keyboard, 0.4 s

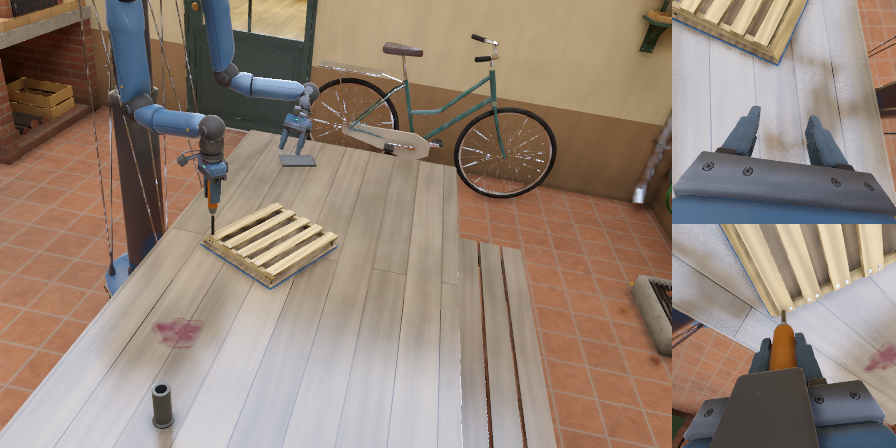R -280 869 1453, 0 100 0, 60 0 -80, 30. L -72 888 1889, -24 82 -52, -91 0 42, 60. Base. Camera 1065, 6 54 84, 99 -12 0

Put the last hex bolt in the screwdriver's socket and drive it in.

R> x29
